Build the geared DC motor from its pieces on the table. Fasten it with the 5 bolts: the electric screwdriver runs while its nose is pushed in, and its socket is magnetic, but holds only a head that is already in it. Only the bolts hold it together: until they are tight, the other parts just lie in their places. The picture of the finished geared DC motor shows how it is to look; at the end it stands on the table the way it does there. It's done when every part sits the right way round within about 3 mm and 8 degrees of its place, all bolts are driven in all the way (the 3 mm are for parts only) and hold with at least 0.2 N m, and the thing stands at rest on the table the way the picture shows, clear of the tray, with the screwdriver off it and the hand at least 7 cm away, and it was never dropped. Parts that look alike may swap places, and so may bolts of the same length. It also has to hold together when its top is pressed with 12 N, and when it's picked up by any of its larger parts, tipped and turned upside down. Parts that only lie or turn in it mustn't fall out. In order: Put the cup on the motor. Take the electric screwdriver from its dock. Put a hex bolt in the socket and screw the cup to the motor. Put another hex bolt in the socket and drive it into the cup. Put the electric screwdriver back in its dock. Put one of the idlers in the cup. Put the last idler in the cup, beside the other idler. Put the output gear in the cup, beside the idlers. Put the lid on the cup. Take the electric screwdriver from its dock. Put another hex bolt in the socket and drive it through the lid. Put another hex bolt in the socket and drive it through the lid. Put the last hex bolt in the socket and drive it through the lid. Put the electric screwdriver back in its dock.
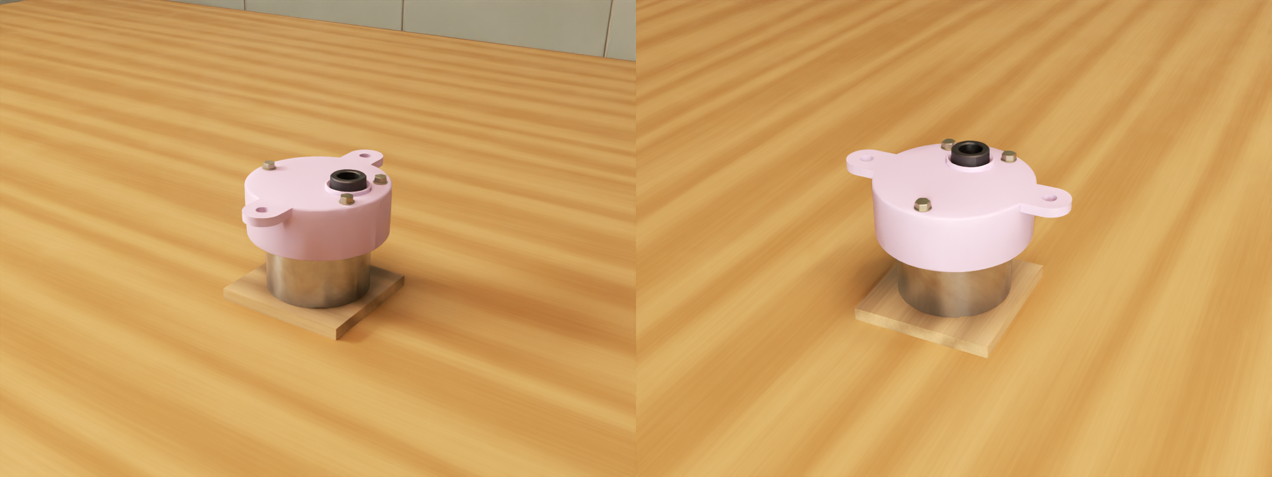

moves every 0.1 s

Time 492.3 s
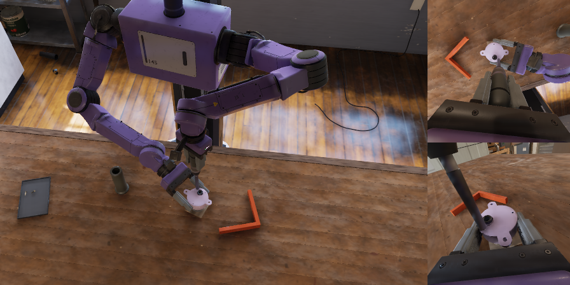C552 R488782411570536438434498424068e382752497 L484740420500600497423502563031e562677451

hold
hold
L500505500
hold
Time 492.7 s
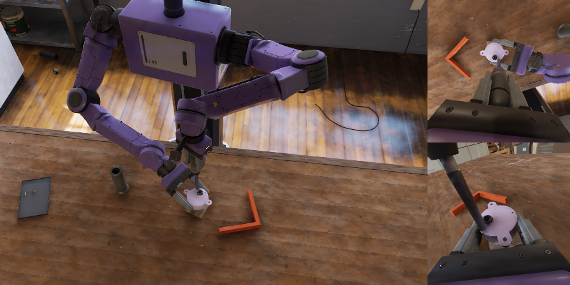C552 R488782411570536438434498424068e382752497 L484740420500600497423502563031e562677451

L500506500
hold
hold
L500505500
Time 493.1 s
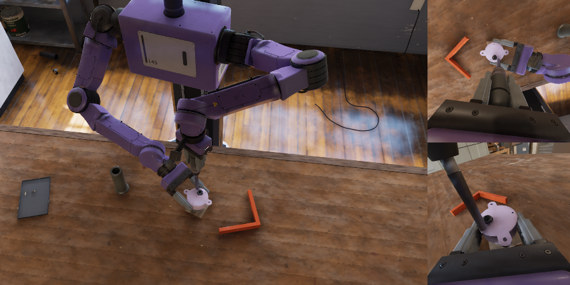C552 R488782411570536438434498425068e383753497 L484741420500600497423502563031e562677451

hold
hold
L500505500
hold
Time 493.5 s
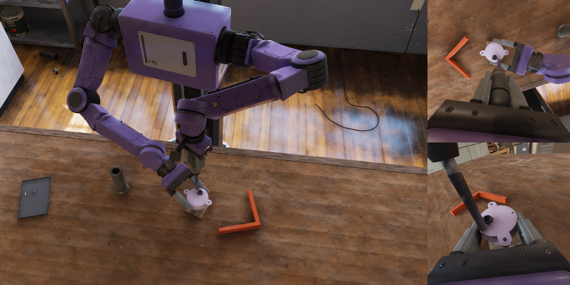C552 R488782411570536438434498425068e383753497 L484741420500600497423502563031e562677451

L500506500
hold
L500505500
hold
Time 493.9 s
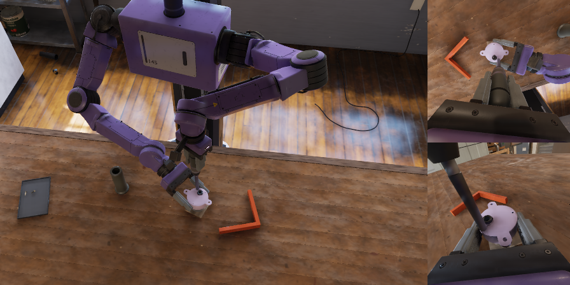C552 R488782411570536438434498425068e383753497 L484741420500600497423502563031e562677451

hold
L500506500
hold
hold
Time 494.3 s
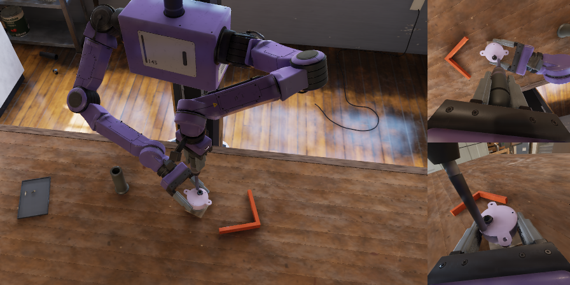C552 R488782411570536438434498425068e383753497 L484741420500600497423502563031e562677451

hold
hold
hold
hold
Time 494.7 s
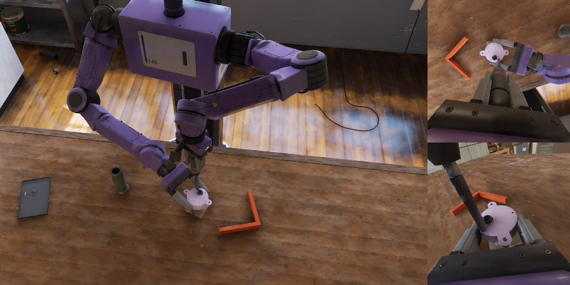C552 R488782411570536438434498425068e383753497 L484741420500600497423502563031e562677451

hold
hold
hold
L500505500
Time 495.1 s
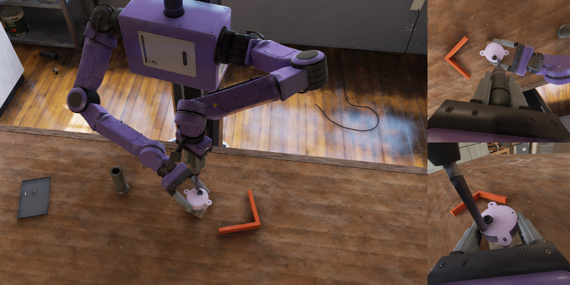C552 R488782411570536438434498425068e383753497 L484741420500600497422502563031e562677451

hold
L500506500
hold
hold
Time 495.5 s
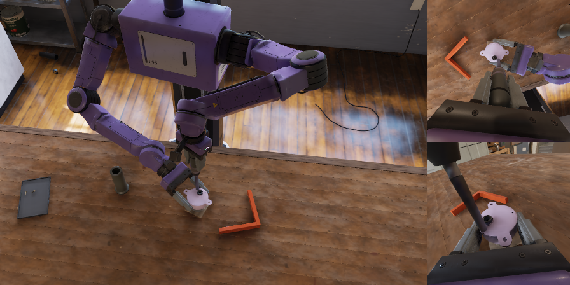C552 R488782411570536438434498425068e383753497 L484741420500600497423502563031e562677451

hold
hold
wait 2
Le471434526
hold
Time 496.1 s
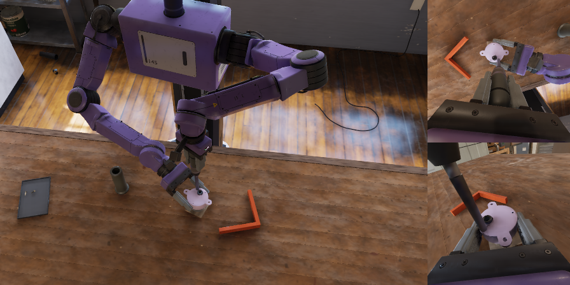C552 R488782411570536438434498425068e382753497 L484741420500600497423502564031e561675452

L501506499
hold
hold
hold
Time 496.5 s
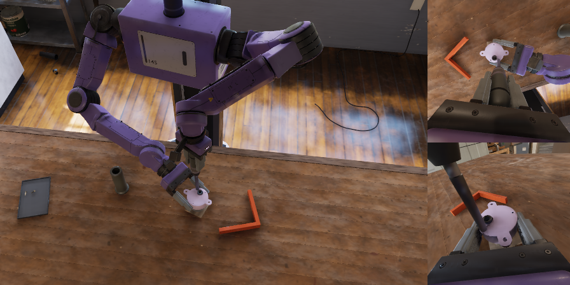C552 R488782411570536438434498425068e383753497 L484741420500600497423502563031e555660458

hold
hold
hold
hold
hold
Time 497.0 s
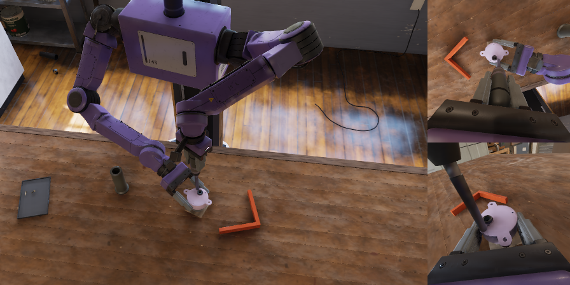C552 R488782411570536438434498425068e383753497 L484741420500600497423502563031e555660458

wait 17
L501505500
L501503500
L501501500
L501497500
L501492500
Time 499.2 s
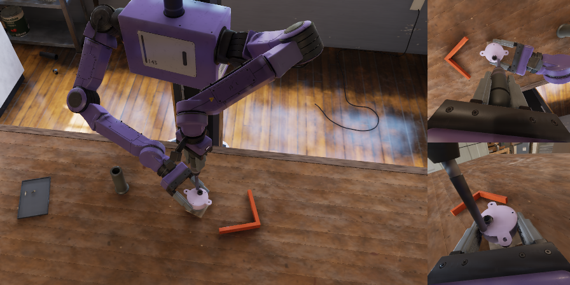C552 R488782411570536438434498424068e382753497 L484741420499600497423501563031e555660458

R501500499500500500520 L500486500
L500481500
L500477501
L500480501
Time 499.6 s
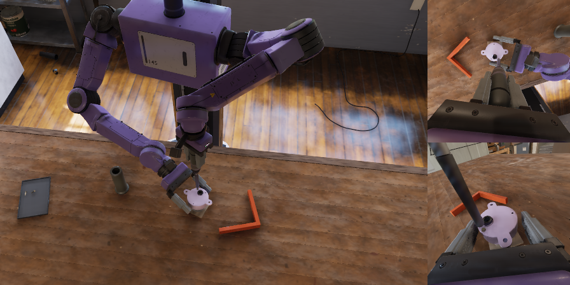C552 R488782410570536438434498425088e383753497 L484736420499600497423501563031e555658460

R499500501 L500485501
R496499503 L500490500
R492497506
R485493511
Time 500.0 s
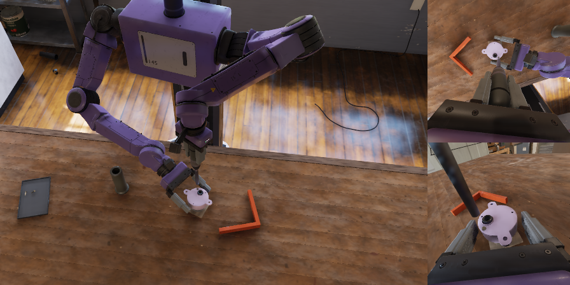C552 R487782411570536438434498424088e382753497 L484732420499600497423501563031e555657461

R479489515502501499500
R474485514506502498500e474496513
R470482510511505497500
R468478500518508495500
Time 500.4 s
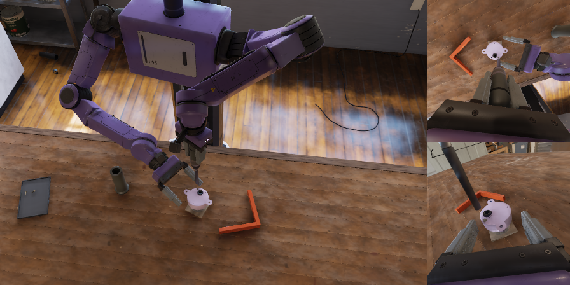C552 R480777415569538439433503426088e374752501 L484732420499600497423501563031e555657461

R467475491524512493500
R465475481529515491500
R464479476531518491493e490477487
R462485473532520491500
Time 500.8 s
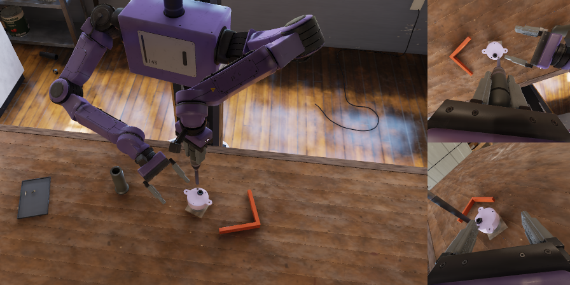C552 R469770411564549441424529442081e368745499 L484732420499600497423501563031e555657461

R460492472532521492493
R459497471531523492500e500483487
R458501470530524492493
R458502469528526492500
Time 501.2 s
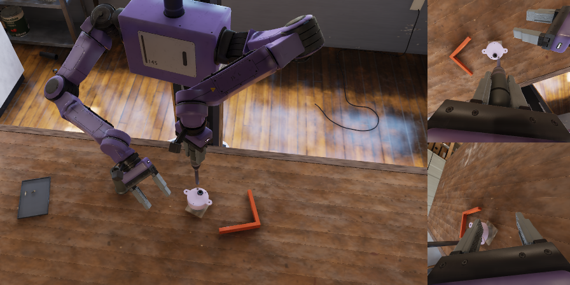C552 R456768402556564446418552476067e368739495 L484732420499600497423501563031e555657461

R457502469527527493493e506483485
R457502469526528494500
R456502470526529494493
R457502470524530495500e514481482
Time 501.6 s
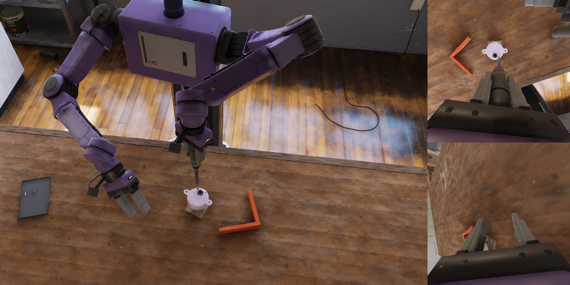C552 R442769392546575452422559518053e370733490 L484732420500600497423501563031e555657461

R456502470523531495493
R457502473522532496500
R456502478521533497493
R454502487519534497500e509483490
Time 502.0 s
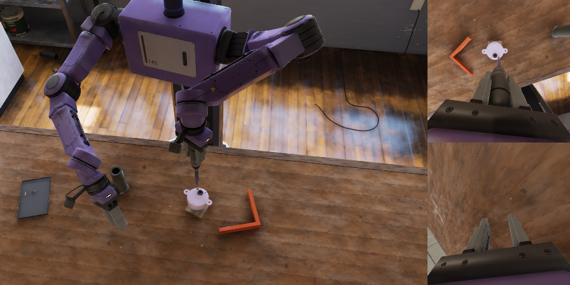C552 R428770383534584459439554558039e375726484 L484732420500600497423501563031e555657461

R453501498518535497493
R452501509516535496500
R450501517515536495493e477495510
R450501522513536493500
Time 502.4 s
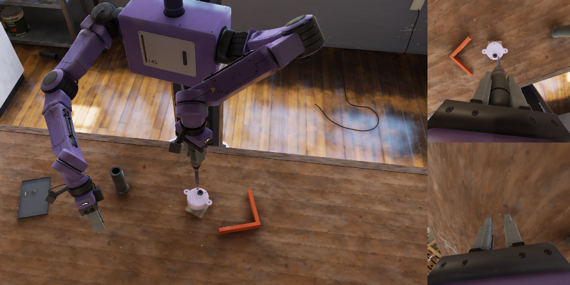C552 R413770384523590464469542585025e372722484 L484732420499600497423501563031e555657461

R450500524511537492493
R451500525510537491500e468498522
R452500526509537491493
R452500526509537491500
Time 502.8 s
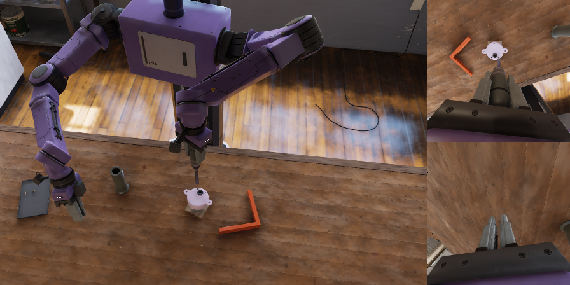C552 R396770391518592466511532594011e362722491 L484732420499600497423501563031e555657461

R451501526509537491497e473497524
R451500525508537492500
R451500525508537492500
R451500525507538493500e478495524
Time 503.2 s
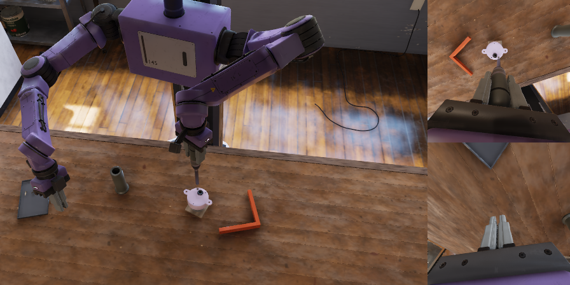C552 R381771399513594468551521583007e353720499 L484732420499600497423501563031e555657461

R450500525507538492500
R450501525506538493500
R450500525505538493500e483495523
R451502525505538493500
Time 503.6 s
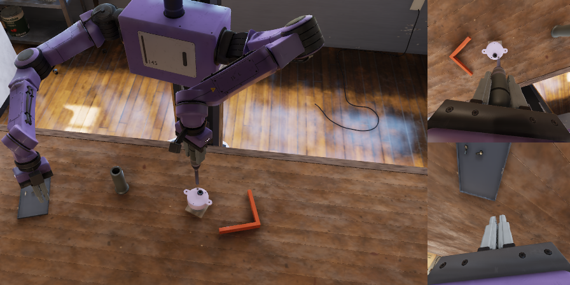C552 R364771407507595470583511555007e347718506 L484732420499600497423501563031e555658461

R452504525504538493500
R453510524504538494500
R455514523503536495500e489500520
R462519520503531496500
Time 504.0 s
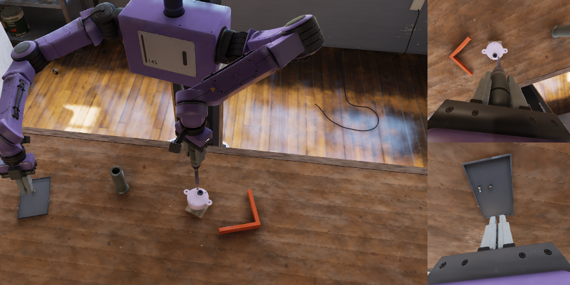C552 R348773414502596472599503516007e342717514 L484732420499600497423501563031e555657461

R469523516502525497500
R480525510501517498500
R489525505500510499500
R495521503
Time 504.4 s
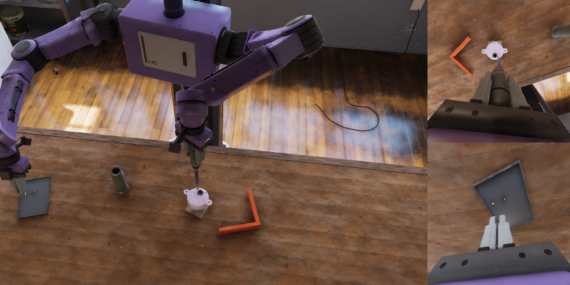C552 R340781419499596474600499493007e341719517 L484732420499600497423501563031e555657461

R498516501
R500509501
R500504500
R500501500500500500500
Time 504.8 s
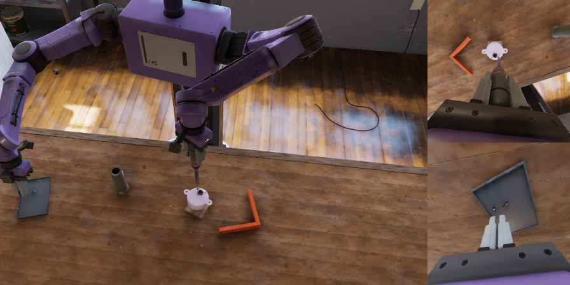C552 R339785419498596474600499492007e341720517 L484732420499600497423501563031e555657461

hold
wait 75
R500501501
R499504501
R498507502
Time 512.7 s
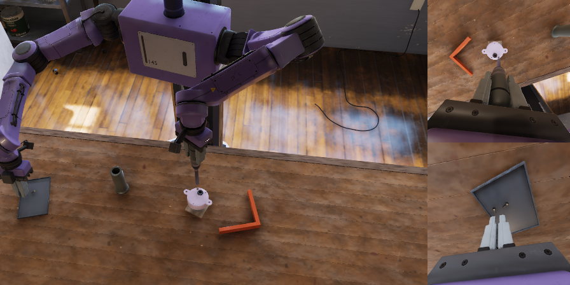C552 R339786419498596474600499492007e342720517 L484732420499600497423501563031e555657461

R498511502e502507501
R498511502
R499509501
R500506501
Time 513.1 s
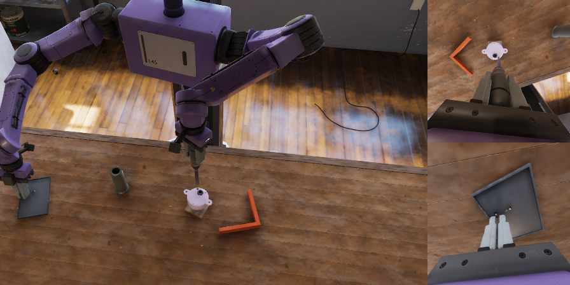C552 R339789419498596474600499492007e342722517 L484732420499600497423501563031e555657461

R501503500
hold
R502501500
R502501500
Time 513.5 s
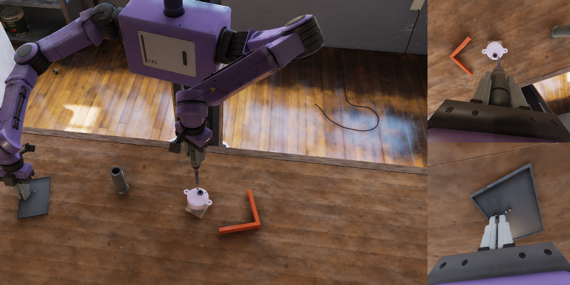C552 R339790419498596474600499492007e342722517 L484732420499600497423501563031e555657461

R502502500
R501502500
R501502500
R500502501
hold
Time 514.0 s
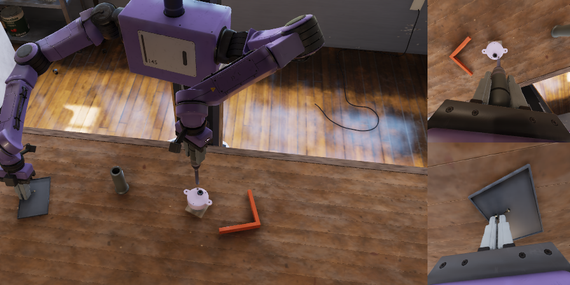C552 R339790419498596473600500492006e342722517 L484732420499600497423501563031e555657461

R500502501500500500494
hold
hold
hold
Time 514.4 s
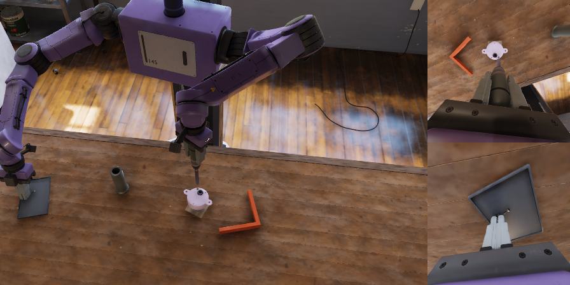C552 R339790419498596473600499492002e342722517 L484732420499600497423501563031e555657461

hold
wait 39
R500501501
R500497501
R502492501500497500500
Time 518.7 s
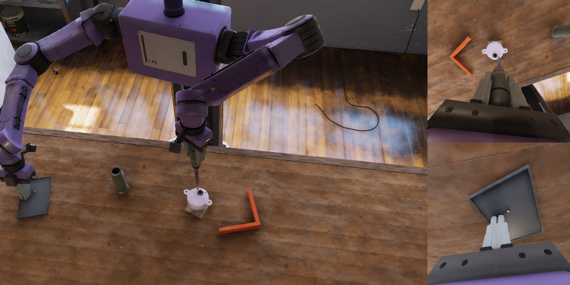C552 R339790419498596473600500492002e342722517 L484732420499600497423501563031e555657461

R505483502499493499500
R510475505498487499500
R517468508496479499500
R523466511494472499500e490494520
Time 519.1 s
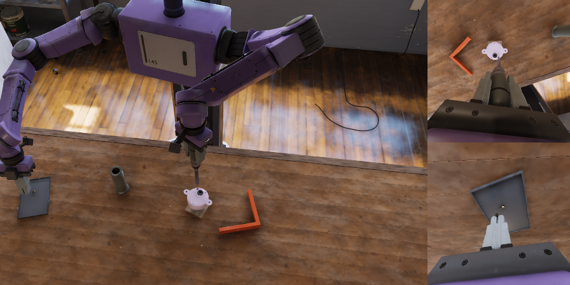C552 R343782421503596471600499507002e340720520 L484732420499600497423501563031e555657461

R528467512492467499500
R532470514491464499500
R535475515489462499500
R538481517488462500500
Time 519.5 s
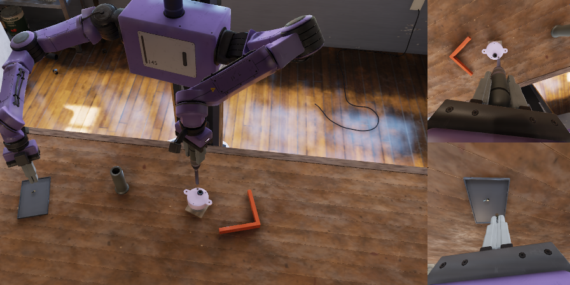C552 R354772425516592465589501545002e337718527 L484732420499600497423501563031e555658461

R541488518486462501500
R543493520485463502500e496503526
R544496520483464502500
R545497521482465503500
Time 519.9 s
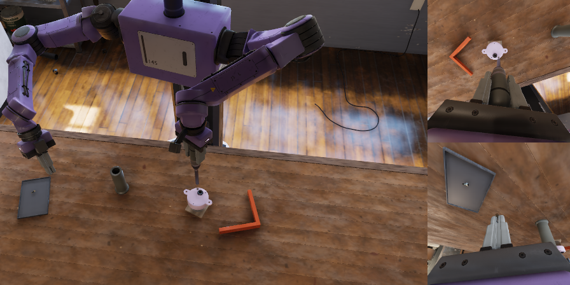C552 R368770431530586459564514576002e336718536 L484732420499600497423501563031e555657461

R544498521481465503500
R544498521480466504500
R544498521479467505500
R544498521477468505500
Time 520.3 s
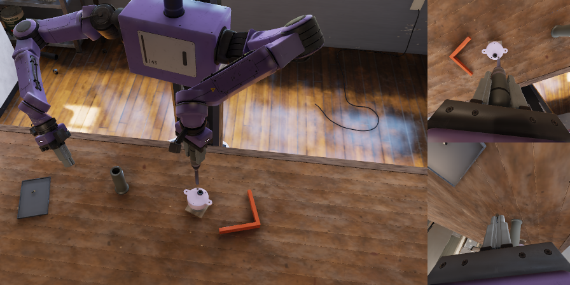C552 R383769438542578454531535588002e335718543 L484732420499600497423501563031e555657461

R544498521476469506500
R543498522475470507500
R543497522475471508500
R544497521474471509500
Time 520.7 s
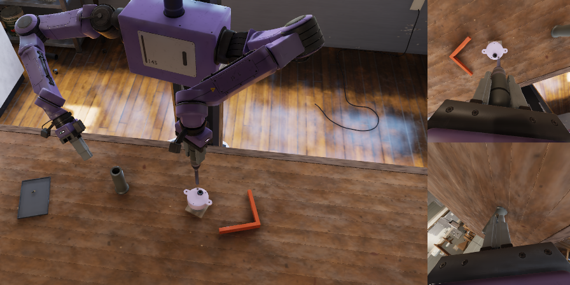C552 R397768445552569450498560580002e335716550 L484732420499600497423501563031e555657461

R544498521474472511500e501503511
R544498521474473512500
R543498521474474514500
R543498519474475516500
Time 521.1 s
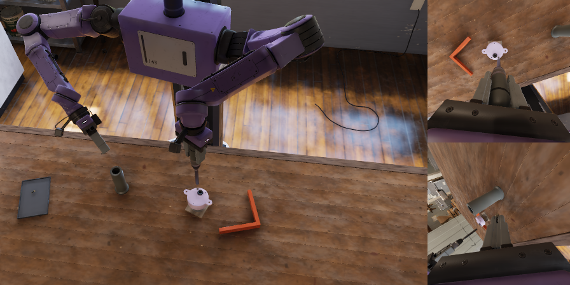C552 R411768452558562448467577554002e335717552 L484732420499600497423501563031e555657461

R544498514474475517500
R544498507474476517500
R543498497474476517500
R542498489473477517500e508532471
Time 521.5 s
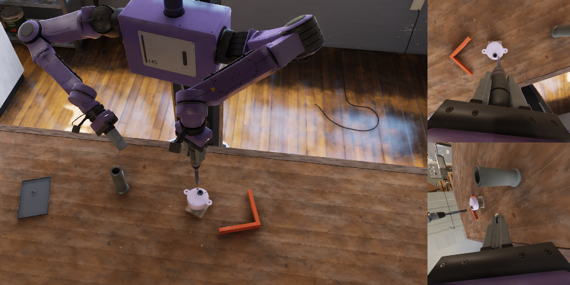C552 R425767454561558447441579518002e336722549 L484732420499600497423501563031e555657461

R541499482473478518500
R541499478473478518500
R541498476472479518500
R541499475472479518500e519527460
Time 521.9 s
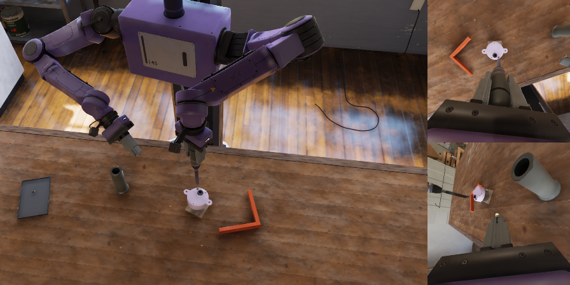C552 R438767447563554445426565479002e340732536 L484732420500600497423501563031e555658461

R541499475472480518500
R541500475472480518500 L499499501500499500500
R541502475471480519500 L497499502500498500500
R541505475471481519500e525516463 L493498504500495500500
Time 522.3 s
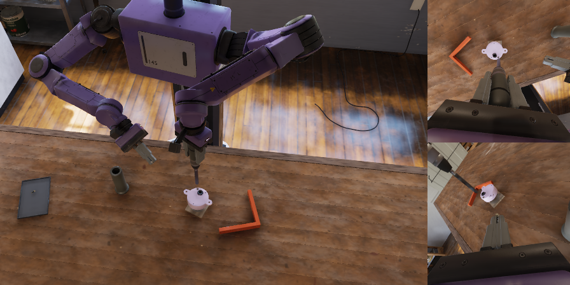C552 R452768438565550443425537446002e346739523 L484732420500600497422501562031e555657461

R539509476472482518500 L487497506500491500500
R537511477474484516500 L482495509500487500500
R534511478479487513500 L477493513500483500500
R531510479484491510500 L475493514500482500500
